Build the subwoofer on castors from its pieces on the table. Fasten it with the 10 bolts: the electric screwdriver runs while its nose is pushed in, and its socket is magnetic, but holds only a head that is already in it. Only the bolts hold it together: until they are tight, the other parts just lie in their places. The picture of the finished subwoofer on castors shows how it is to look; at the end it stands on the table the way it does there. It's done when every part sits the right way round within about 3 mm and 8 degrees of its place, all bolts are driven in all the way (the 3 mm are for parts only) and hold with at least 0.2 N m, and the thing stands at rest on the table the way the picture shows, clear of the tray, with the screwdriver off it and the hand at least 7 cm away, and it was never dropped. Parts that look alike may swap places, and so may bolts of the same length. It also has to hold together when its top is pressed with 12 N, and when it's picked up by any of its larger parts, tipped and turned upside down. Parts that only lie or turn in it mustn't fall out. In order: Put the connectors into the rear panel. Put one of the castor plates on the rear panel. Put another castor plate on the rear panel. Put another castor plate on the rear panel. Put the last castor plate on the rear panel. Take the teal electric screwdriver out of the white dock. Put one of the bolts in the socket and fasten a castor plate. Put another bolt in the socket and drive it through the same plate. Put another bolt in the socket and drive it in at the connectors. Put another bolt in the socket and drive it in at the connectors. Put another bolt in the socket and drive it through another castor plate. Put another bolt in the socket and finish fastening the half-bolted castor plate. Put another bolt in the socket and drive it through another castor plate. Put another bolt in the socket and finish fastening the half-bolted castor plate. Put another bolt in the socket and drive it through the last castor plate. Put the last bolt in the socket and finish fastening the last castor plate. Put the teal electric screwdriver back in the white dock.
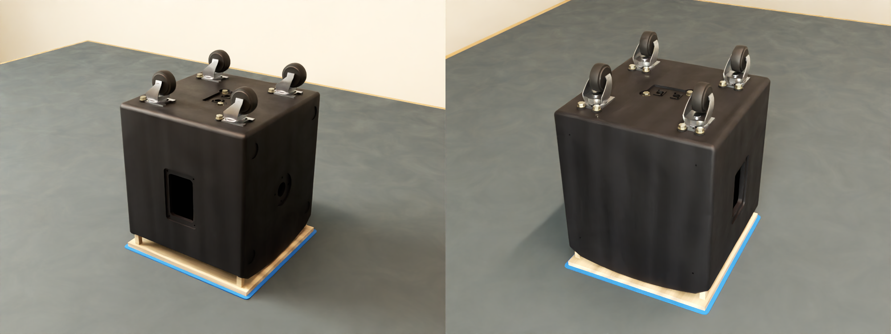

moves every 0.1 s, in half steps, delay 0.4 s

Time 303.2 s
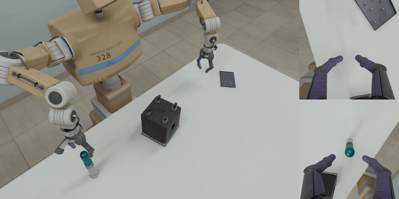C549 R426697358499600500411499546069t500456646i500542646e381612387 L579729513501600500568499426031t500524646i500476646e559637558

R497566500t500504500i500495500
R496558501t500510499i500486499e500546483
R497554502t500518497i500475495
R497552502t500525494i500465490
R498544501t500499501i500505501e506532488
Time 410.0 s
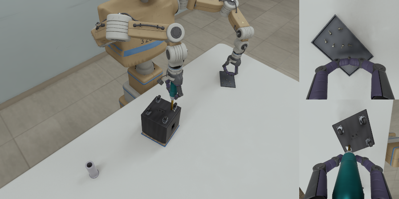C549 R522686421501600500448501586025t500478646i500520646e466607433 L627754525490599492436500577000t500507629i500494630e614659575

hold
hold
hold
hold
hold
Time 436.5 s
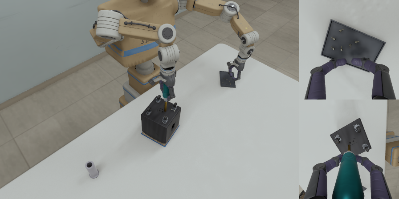C549 R514686419501600501456500590025t500478646i500520646e459603433 L631755518487599497474500596010t500514630i500487630e611659559

hold
R498496501
R498496504
R495496503
hold
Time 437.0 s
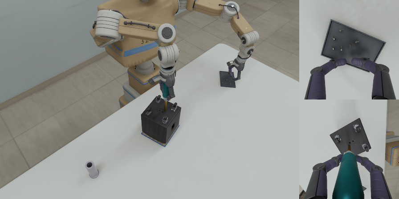C549 R514685419501600501455500590025t500478646i500520646e458603432 L631755518487599497474500596010t500514630i500487630e611659559

hold
R498498501
hold
hold
hold
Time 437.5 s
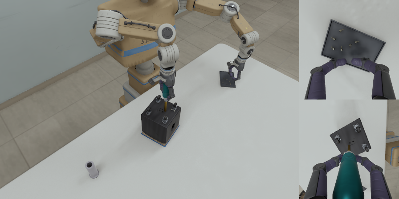C549 R514685419501600501455500590025t500478646i500520646e458603432 L631755518487599497474500596010t500514630i500487630e611659559

hold
hold
hold
hold
hold
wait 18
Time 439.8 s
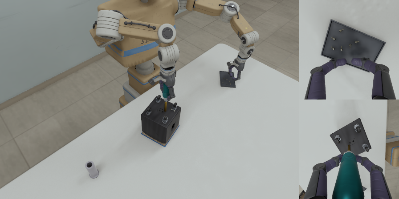C549 R514686419501600501456500590025t500478646i500520646e459603433 L631755518487599497474500596010t500514630i500487630e611659559

hold
hold
hold
hold
hold
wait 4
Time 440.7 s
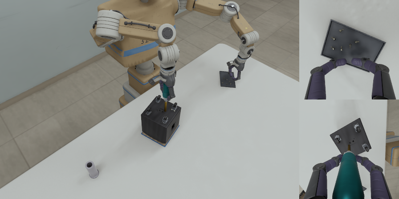C549 R514686419501600501456500590025t500478646i500520646e459603433 L631755518487599497474500596010t500514630i500487630e611659559

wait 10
R498498501
R498502501
R497504502
R497504502
R496504501
hold
R497504502
hold
R497504500
R497504500
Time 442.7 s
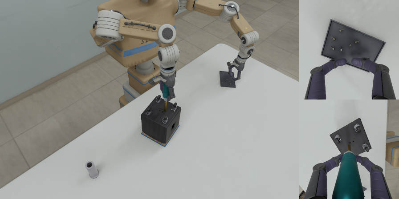C549 R514686419501600500456500590025t500478646i500520646e459604432 L631755518487599497474500596010t500514630i500487630e611659559

hold
R497504502
hold
R496506501
hold
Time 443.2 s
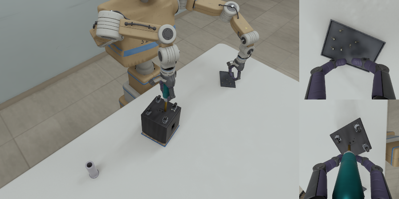C549 R514686419501600500456500590025t500478646i500520646e459604432 L631755518487599497474500596010t500514630i500487630e611659559

hold
hold
hold
hold
R497504502
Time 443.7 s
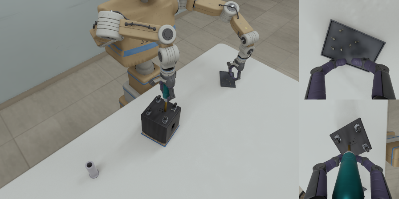C549 R514687419501600500455500590025t500478646i500520646e459604432 L631755518487599497474500596010t500514630i500487630e611659559

R497506502
hold
hold
hold
hold
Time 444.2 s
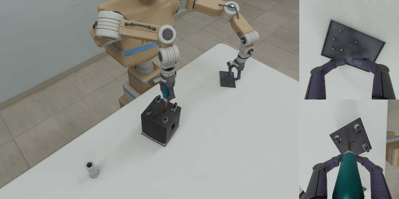C549 R514687419501600500456500590025t500478646i500520646e459604432 L631755518487599497474500596010t500514630i500487630e611659559

hold
hold
R496506501
hold
hold
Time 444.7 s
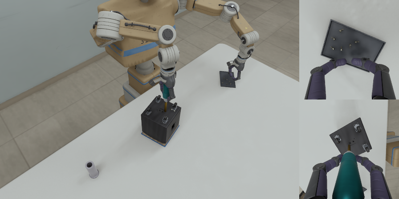C549 R514687419501600500455500590025t500478646i500520646e459604432 L631755518487599497474500596010t500514630i500487630e611659559

hold
hold
hold
hold
hold
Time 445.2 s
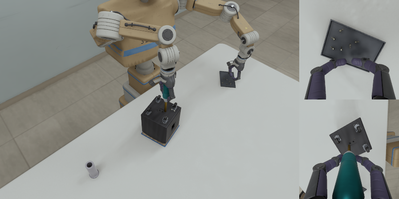C549 R514687419501600500455500589025t500478646i500520646e459604432 L631755518487599497474500596010t500514630i500487630e611659559

R497506502
hold
hold
hold
hold
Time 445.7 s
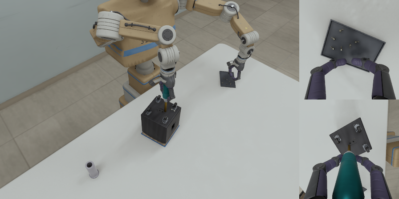C549 R514687419501600500455500590025t500478646i500520646e459604432 L631755518487599497474500596010t500514630i500487630e611659559

hold
hold
hold
Ri500463480
hold
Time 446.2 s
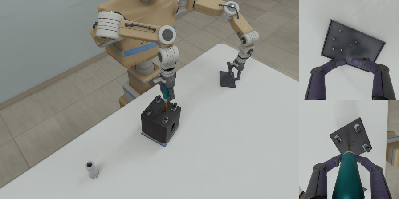C549 R514687419501600500456500590025t500478646i500520646e459604432 L631755518487599497474500596010t500514630i500487630e611659559

hold
hold
hold
hold
hold
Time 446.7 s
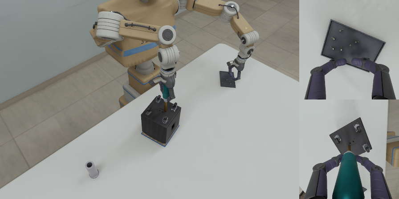C549 R514687419501600500456500590025t500478646i500520646e459604432 L631755518487599497474500596010t500514630i500487630e611659559

hold
hold
hold
hold
hold
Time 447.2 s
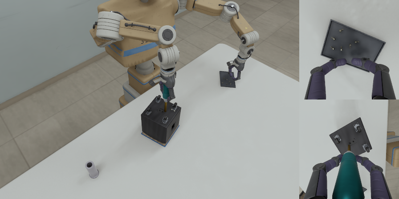C549 R514687419501600500456500590025t500478646i500520646e459604432 L631755518487599497474500596010t500514630i500487630e611659559

hold
hold
hold
hold
hold
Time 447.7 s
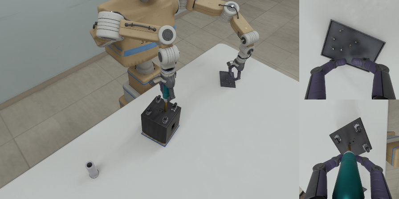C549 R514687419501600500456500590025t500478646i500520646e459604432 L631755518487599497474500596010t500514630i500487630e611659559

hold
hold
hold
hold
hold
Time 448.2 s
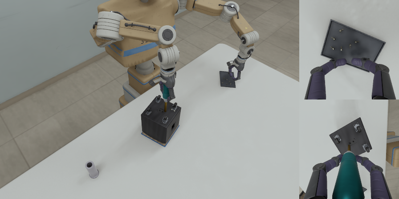C549 R514687419501600500456500590025t500478646i500520646e459604432 L631755518487599497474500596010t500514630i500487630e611659559

hold
hold
hold
hold
hold
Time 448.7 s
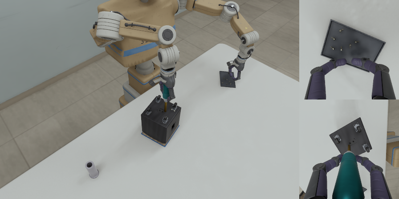C549 R514687419501600500456500590025t500478646i500520646e459604432 L631755518487599497474500596010t500514630i500487630e611659559

hold
hold
hold
hold
hold
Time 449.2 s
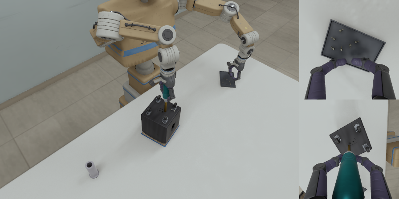C549 R514687419501600500456500590025t500478646i500520646e459604432 L631755518487599497474500596010t500514630i500487630e611659559

hold
hold
hold
hold
hold
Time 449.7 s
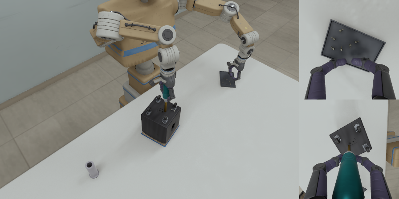C549 R514687419501600500456500590025t500478646i500520646e459604432 L631755518487599497474500596010t500514630i500487630e611659559

hold
hold
hold
hold
hold
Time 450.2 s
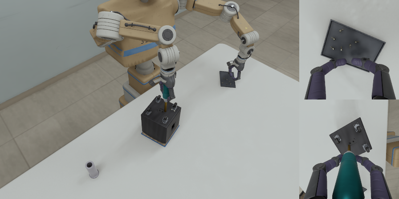C549 R514687419501600500456500590025t500478646i500520646e459604432 L631755518487599497474500596010t500514630i500487630e611659559

hold
hold
hold
hold
hold
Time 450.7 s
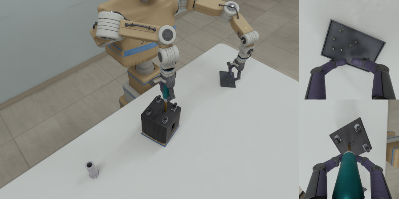C549 R514687419501600500456500590025t500478646i500520646e459604432 L631755518487599497474500596010t500514630i500487630e611659559

hold
hold
hold
hold
hold
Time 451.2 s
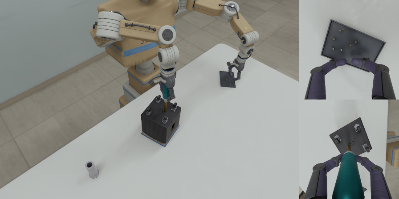C549 R514687419501600500456500590025t500478646i500520646e459604432 L631755518487599497474500596010t500514630i500487630e611659559

hold
hold
hold
hold
hold
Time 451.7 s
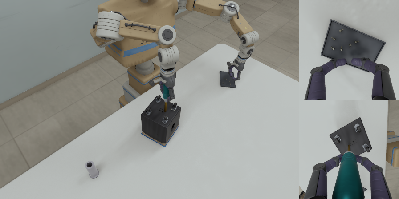C549 R514687419501600500456500590025t500478646i500520646e459604432 L631755518487599497474500596010t500514630i500487630e611659559

hold
hold
hold
hold
hold
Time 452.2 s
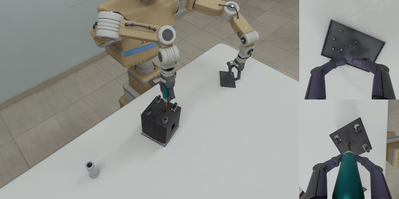C549 R514687419501600500456500590025t500478646i500520646e459604432 L631755518487599497474500596010t500514630i500487630e611659559

hold
hold
hold
hold
hold
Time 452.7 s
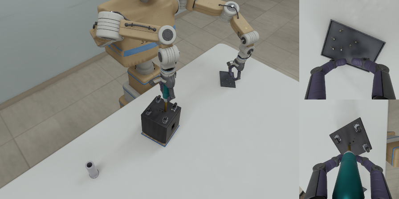C549 R514687419501600500456500590025t500478646i500520646e459604432 L631755518487599497474500596010t500514630i500487630e611659559

hold
hold
hold
L494494499500510500500
L490490500499524498500
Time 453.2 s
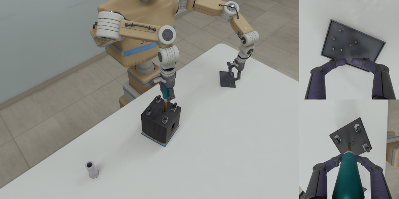C549 R514687419501600500456500590025t500478646i500520646e459604432 L631755518487599497474500596010t500514630i500487630e611659559

L483486497500544497500
L478480496500566497500
L474478494500580500500
L472478495501582502500
L475486496501572502500
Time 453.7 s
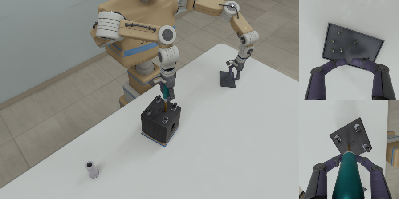C549 R514687419501600500456500590025t500478646i500520646e459604432 L630754518488599498486500599010t500514630i500487630e611659559

L482498498501554502500
L487512499500532500500
L494524499500514500500
L497522500
hold
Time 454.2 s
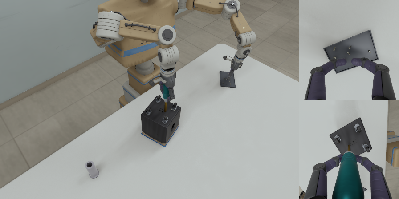C549 R514687419501600500456500590025t500478646i500520646e459604432 L624751517489599506551500586010t500514630i500487630e610654555

hold
hold
hold
hold
hold
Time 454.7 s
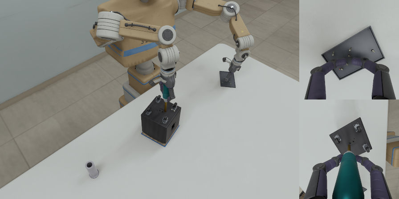C549 R514687419501600500456500590025t500478646i500520646e459604432 L623755516489599508559500581010t500514630i500487630e609656552

hold
hold
hold
hold
hold
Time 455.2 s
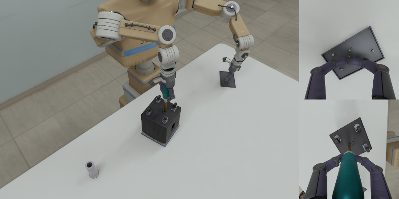C549 R514687419501600500456500590025t500478646i500520646e459604432 L623755516489599508559500581010t500514630i500487630e609656552

L497500502
L497506502
L497508502500498500500
L494508502
L494508502
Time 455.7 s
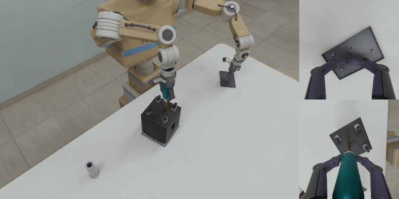C549 R514687419501600500456500590025t500478646i500520646e459604432 L623755516489599508559500581010t500514630i500487630e609656552

L496508501
L498508501
L498506501
L497506502
L497508502
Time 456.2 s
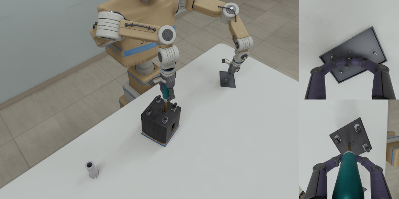C549 R514687419501600500456500590025t500478646i500520646e459604432 L623758517489599508558500581010t500514630i500487630e609658552

L497496502t500501501
hold
Li500500501
hold
hold
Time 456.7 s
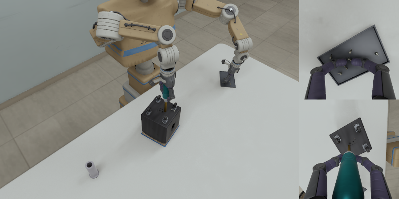C549 R514687419501600500455500590025t500478646i500520646e459604432 L623760517489599507558500581009t500513629i500487629e608659552

hold
Lt500496500i500505500
Lt500495500
Li500505500
Lt500496500i500505500
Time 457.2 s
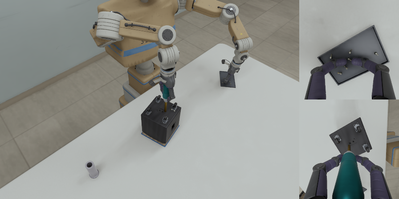C549 R514687419501600500456500590025t500478646i500520646e459604432 L623759517489599507558500581010t500514630i500487631e609659552

Lt500497500i500505500
Lt500497500
Lt500500499i500502499
Lt500498498i500504497
Li500506496
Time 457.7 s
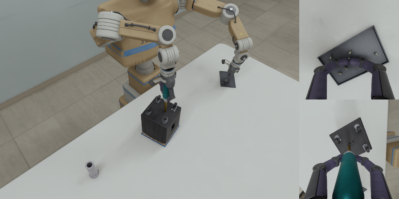C549 R514687419501600500456500590025t500478646i500520646e459604432 L623759517489599507558500581000t500508630i500493631e609659552

Lt500497498
Lt500496497i500507495
L497492500t500495497i500508495
L497486500t500494497i500509495
L497480500i500509494
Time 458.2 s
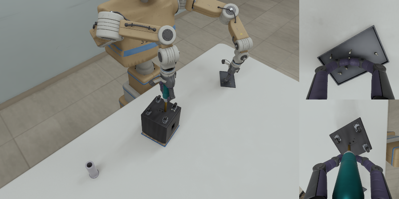C549 R514687419501600500456500590025t500478646i500520646e459604432 L623759517489599507558500581000t500508630i500494630e609659552

L498478501
L498476501i500510494
L497480502502500499500
hold
hold
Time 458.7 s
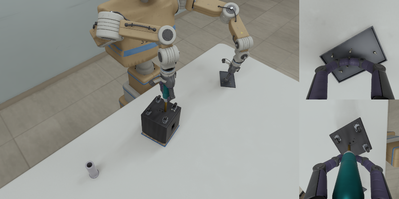C549 R514687419501600500456500590025t500478646i500520646e459604432 L623757516489599507558500581000t500507630i500494631e609658552

Lt500494496
hold
hold
hold
hold
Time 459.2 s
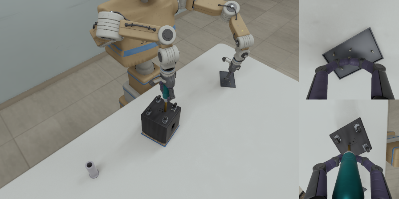C549 R514687419501600500456500590025t500478646i500520646e459604432 L623754517490599508558499581000t500507630i500494631e609656553

hold
R496500501 L498496501500498500500
R497490502 L498492501500496500500
R497474502 L496488501500492500500
R497456502 L493480500500486500500
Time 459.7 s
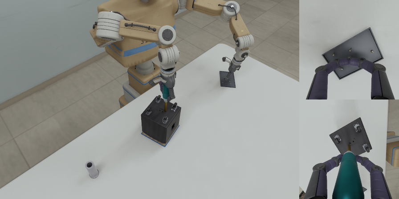C549 R514687419501600500456500590025t500478646i500520646e459604432 L623754517490599508558499581000t500507630i500494631e609656553

R502448510504506495500 L483476497500480500500
R517470527512520489500 L468474493500474500500
R531500544519534482500 L455472488500470500500
R542528556528544478500 L443472481500468500500
R547544564534548476500 L435476477500464503500e498488494
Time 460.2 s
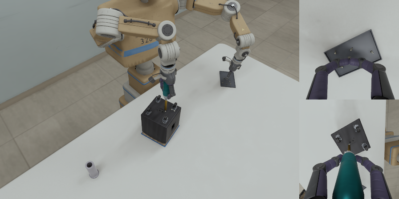C549 R514681419501600501456500590025t500478646i500520646e458602434 L623752516489599507552499586000t500507630i500494631e610655554

R551552569538552478500 L428480474501452509500
R552552571541552479500 L424482472501436519500
R552554571545550481500 L425490477500416532500
R552552571548548481500 L431494478494404541500e512536552
R552552574552546483500 L439498482487404541500
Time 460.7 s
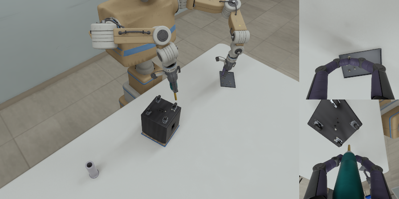C549 R525686433521596519488483598025t500478646i500520646e454610426 L609746511487599503524500597000t500507630i500494631e611652557

R550552572552544488500e499598481 L452498487485420535500
R548552569556540490500 L468496493487446524500
R547554564555536491500 L481498497490468514500
R542550556551532493500
R535540546544526493500 L496498501497496502500
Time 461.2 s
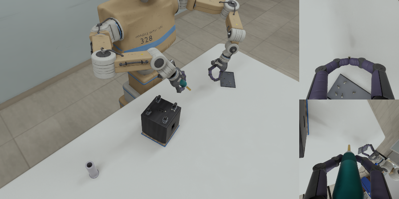C549 R539701452547578541523444580025t500478646i500520646e451634416 L591744503465591479449500586000t500507630i500494631e613659567

R525526536533516494500
R517514525520510498500
Rt500527488
hold
hold
